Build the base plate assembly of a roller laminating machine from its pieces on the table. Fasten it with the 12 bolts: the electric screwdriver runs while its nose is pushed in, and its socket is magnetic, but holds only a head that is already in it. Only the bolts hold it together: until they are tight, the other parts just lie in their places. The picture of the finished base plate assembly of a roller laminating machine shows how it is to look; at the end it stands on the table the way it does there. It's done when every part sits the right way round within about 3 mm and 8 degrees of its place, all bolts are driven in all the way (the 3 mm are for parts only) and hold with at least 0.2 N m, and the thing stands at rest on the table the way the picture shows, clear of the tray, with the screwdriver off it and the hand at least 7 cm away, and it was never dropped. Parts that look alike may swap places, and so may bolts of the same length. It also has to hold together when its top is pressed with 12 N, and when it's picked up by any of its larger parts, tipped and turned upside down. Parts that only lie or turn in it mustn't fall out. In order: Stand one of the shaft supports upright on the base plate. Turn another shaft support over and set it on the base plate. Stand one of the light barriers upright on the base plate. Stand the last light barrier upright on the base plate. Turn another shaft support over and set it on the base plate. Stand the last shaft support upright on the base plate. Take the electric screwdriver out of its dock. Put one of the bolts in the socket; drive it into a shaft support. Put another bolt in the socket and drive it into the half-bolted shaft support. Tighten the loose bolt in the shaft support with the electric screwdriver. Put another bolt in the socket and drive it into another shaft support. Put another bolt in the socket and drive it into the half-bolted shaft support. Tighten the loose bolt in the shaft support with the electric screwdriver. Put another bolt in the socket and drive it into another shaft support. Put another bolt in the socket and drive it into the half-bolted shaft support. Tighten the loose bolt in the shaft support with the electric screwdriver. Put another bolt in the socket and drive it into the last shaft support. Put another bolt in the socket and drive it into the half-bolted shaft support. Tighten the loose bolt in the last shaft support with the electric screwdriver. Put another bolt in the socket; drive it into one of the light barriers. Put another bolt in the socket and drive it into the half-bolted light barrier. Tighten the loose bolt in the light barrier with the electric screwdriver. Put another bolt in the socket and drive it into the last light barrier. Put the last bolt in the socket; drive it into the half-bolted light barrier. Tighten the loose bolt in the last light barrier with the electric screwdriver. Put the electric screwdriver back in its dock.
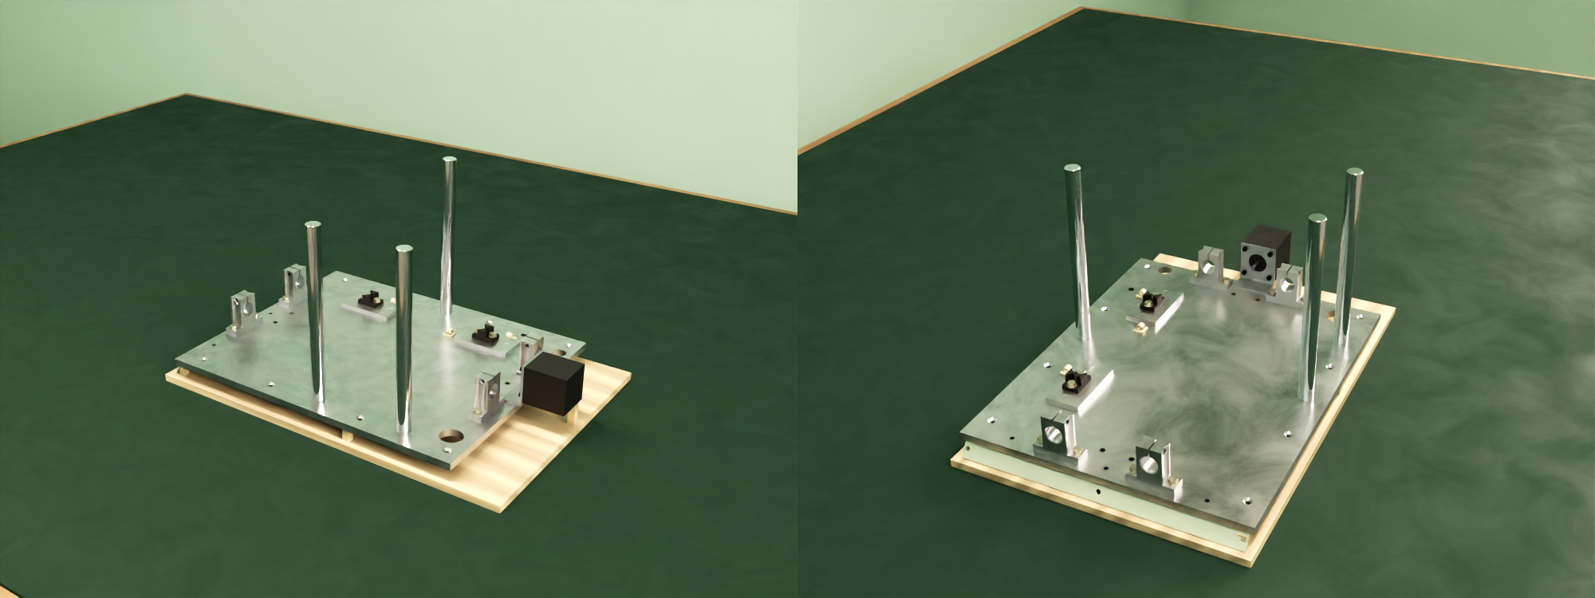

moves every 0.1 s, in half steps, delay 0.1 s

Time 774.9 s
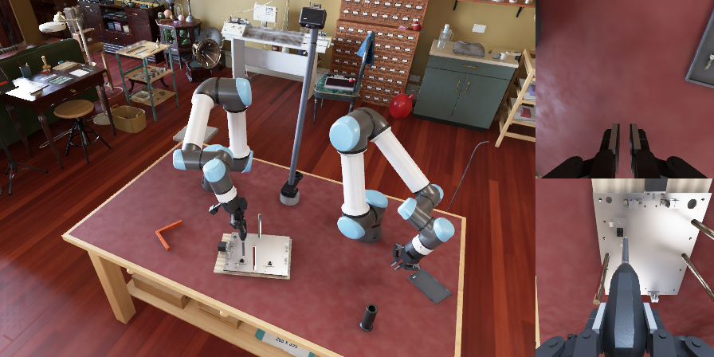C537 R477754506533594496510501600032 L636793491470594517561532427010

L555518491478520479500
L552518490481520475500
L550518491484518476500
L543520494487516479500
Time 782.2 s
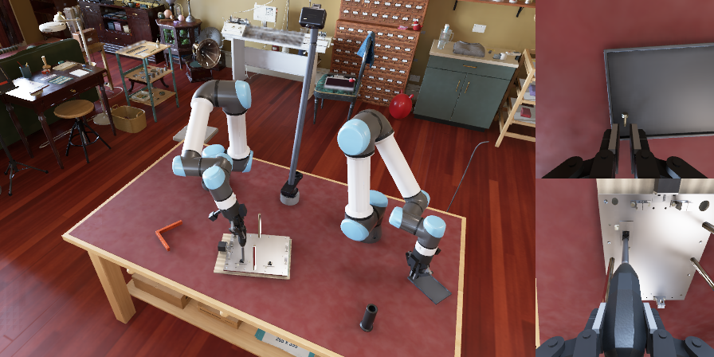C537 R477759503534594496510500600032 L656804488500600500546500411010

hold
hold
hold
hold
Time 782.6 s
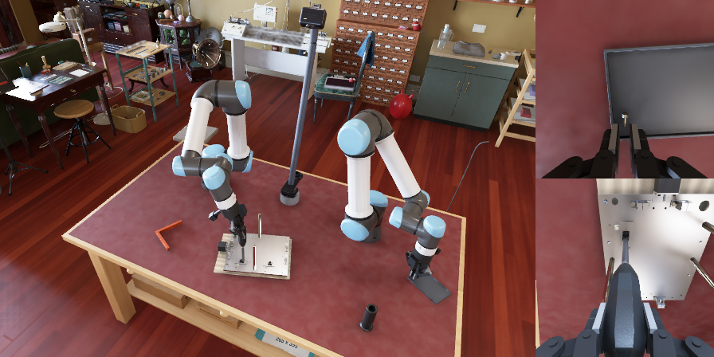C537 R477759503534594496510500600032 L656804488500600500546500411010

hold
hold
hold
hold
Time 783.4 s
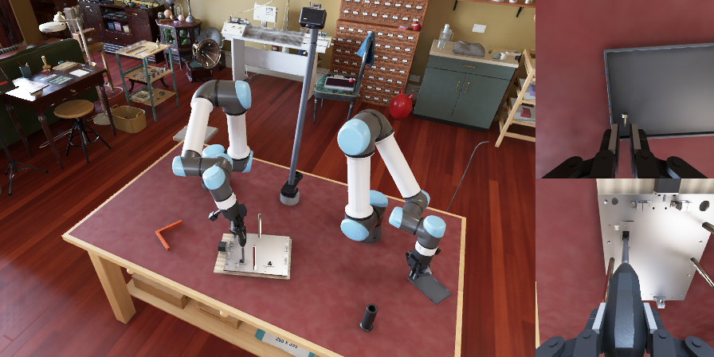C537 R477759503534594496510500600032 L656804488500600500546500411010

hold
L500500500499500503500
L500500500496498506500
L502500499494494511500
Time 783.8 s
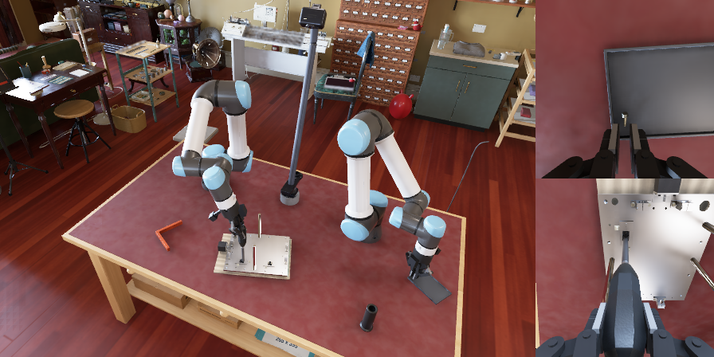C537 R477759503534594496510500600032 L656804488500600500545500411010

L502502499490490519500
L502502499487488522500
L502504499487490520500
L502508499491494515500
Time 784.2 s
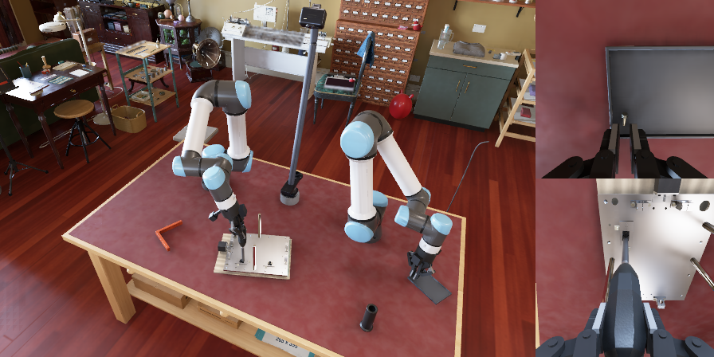C537 R477759503534594496510500600032 L656804488488599492551500414010

L500510500497496508500
L500508500499498503503
hold
L499502503502500499495
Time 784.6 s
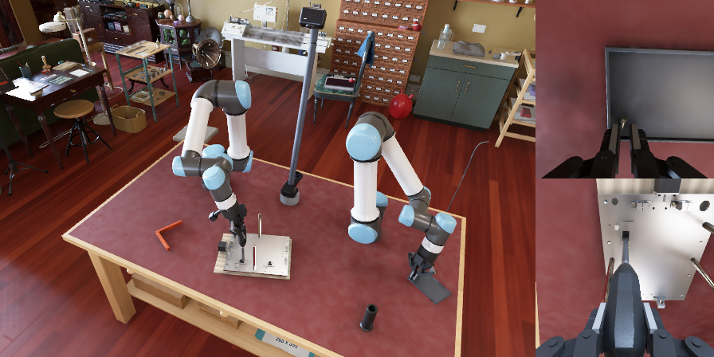C537 R477759503534594496510500600032 L656806487481597487554500416013

L499502503
hold
hold
hold
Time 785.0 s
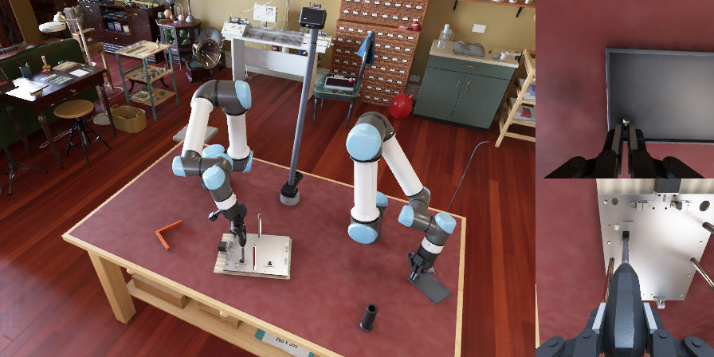C537 R477759503534594496510500600032 L656806488481598488554500416005

R500498500 L500500500
hold
hold
hold
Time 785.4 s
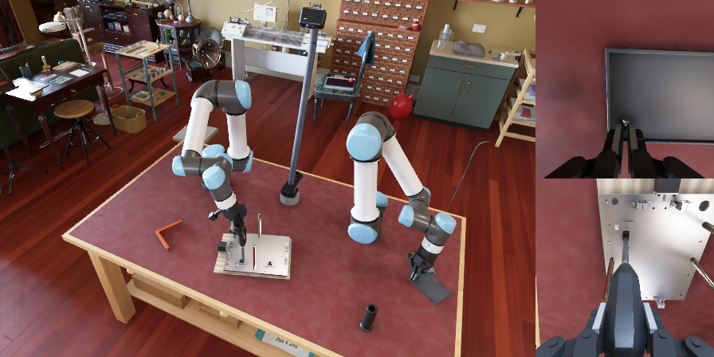C537 R477759503534594496510500600032 L656806488481598488554500416006

hold
hold
L504500499
L507500497501500497500
L506500498508500488500
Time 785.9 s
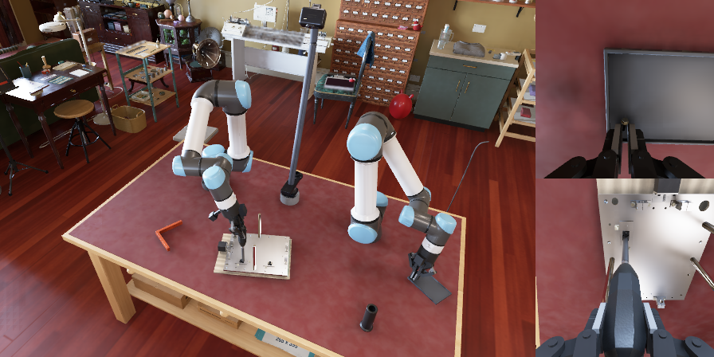C537 R477759503533594496510500600032 L657806487482598488554500416006

L500502500513500480500
L498504501516500474500
L500502500514500477500
L503500501
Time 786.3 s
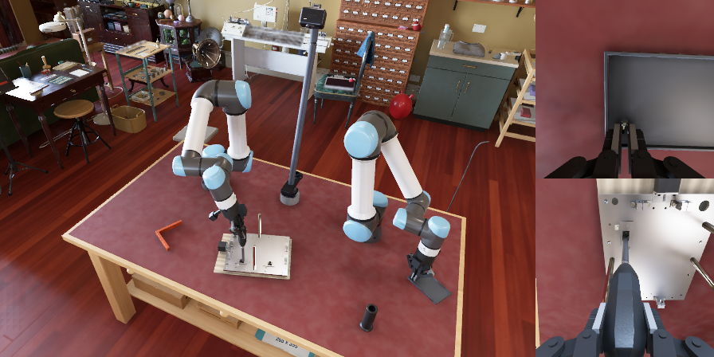C537 R477759503533594496510500600032 L657806487497600498554500416006

L505502502503500497500
hold
L503504501
hold
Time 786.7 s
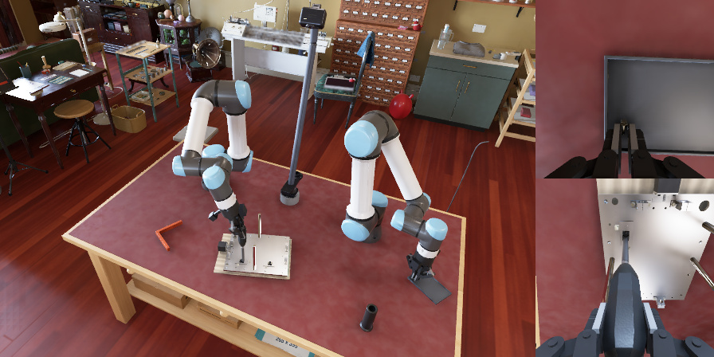C537 R477759503534594496510500599032 L658807488500600500554500416006

hold
hold
hold
hold
L500502500
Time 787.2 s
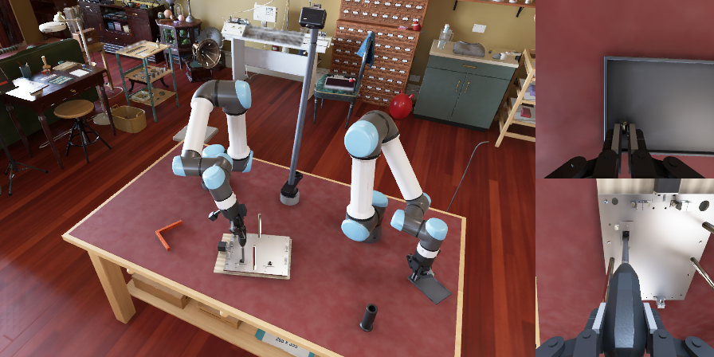C537 R477759503534594496510500600032 L658807488500600500554500416006

L500500500
hold
L500500500500500500497
hold
L500494500
L500500500
hold
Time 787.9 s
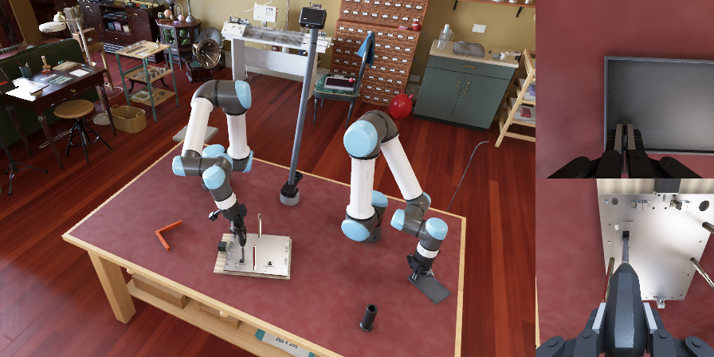C537 R477759503534594496510500600032 L658806488500600500554500416002

hold
L500502500
hold
L500502500
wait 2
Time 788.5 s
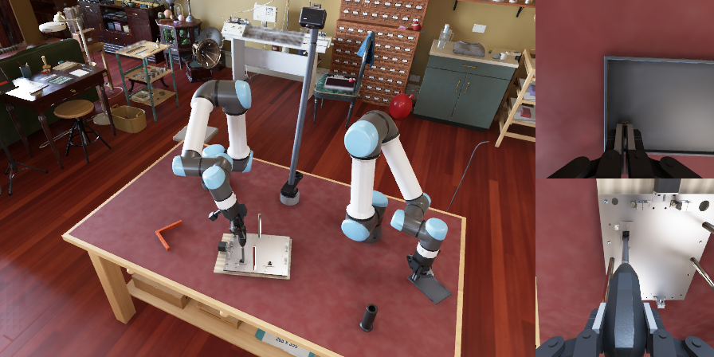C537 R477759503534594496510500600032 L658807488500600500554500416002

hold
L500500500
L500496500
L500490500
L500486500
L500486500
L500488500
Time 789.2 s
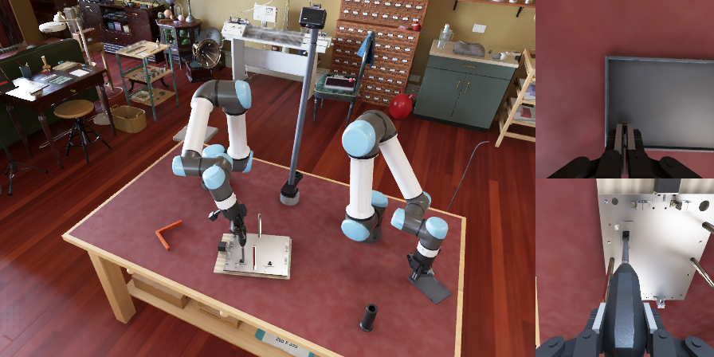C537 R477759503534594496510500600032 L658805488500600500554500416002

L500490500
L500492500
L500494500
hold
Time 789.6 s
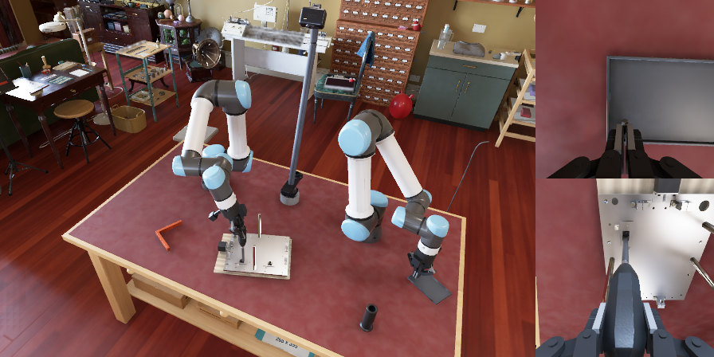C537 R477759503534594496510500600032 L658803488500600500554500416002

hold
hold
hold
hold
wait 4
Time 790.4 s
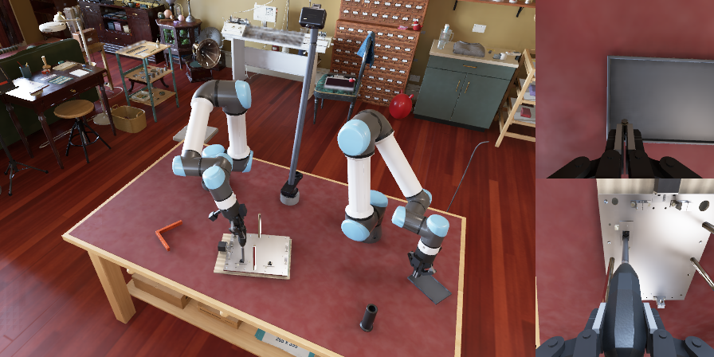C537 R477759503534594496510500600032 L658802488500600500554500416002

hold
hold
hold
hold
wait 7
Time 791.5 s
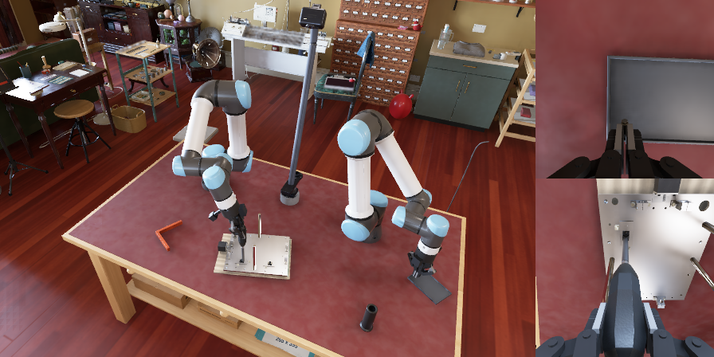C537 R477759503534594496510500600032 L658802488500600500554500416002

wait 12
R500496500 L496496501501500502500
R500492500 L490492502501498504500
R500480500 L482490503504494509500
R504468500 L469488504508490514500
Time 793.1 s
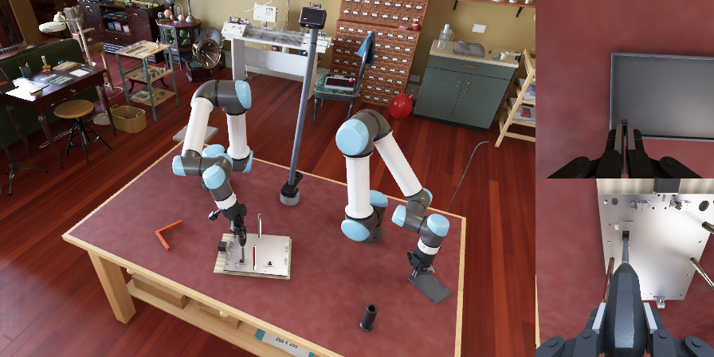C537 R477758503533594496510500600032 L656801488498600501555502417002

R516462502 L455484507510486520500
R530460505 L447482508513482523500
R552452507 L441484509518480523500
R571450510 L439484509522480523500
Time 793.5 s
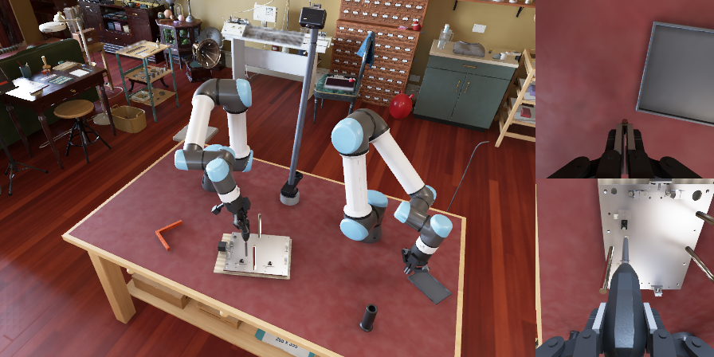C537 R482750504533594496510501599032 L646798490483598508563517425002

R583454514501500502500 L439486509523482521500
R592456515 L441486509525482520500
R599458516 L440486511527482519500
R599462516 L440486511528482517500
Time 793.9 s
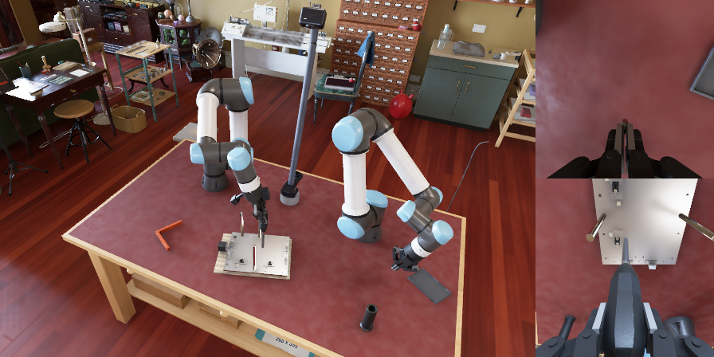C537 R501740507532595497510500599032 L633795492467592522569539439002

R599466516 L442486511530482511500
R598472514 L442488511532484511500
R601474515 L441488509532484509500
R599476516 L441488509533486506500
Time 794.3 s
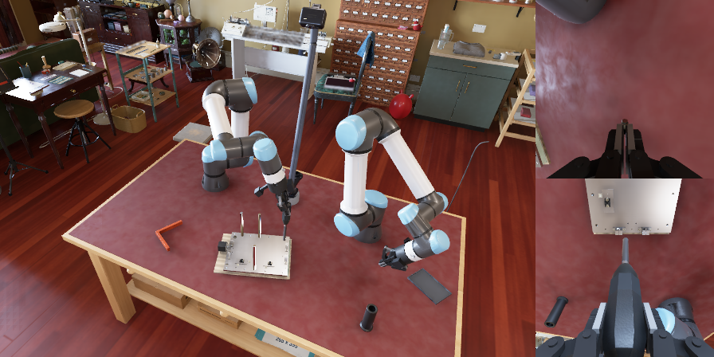C537 R523733510532595497510500599032 L620792494456582536572556459002

R590480515 L442488511535486505500
R574486511 L440490511534486504500
R548492507 L441490509532488500500
R529494503 L444490510534490499500
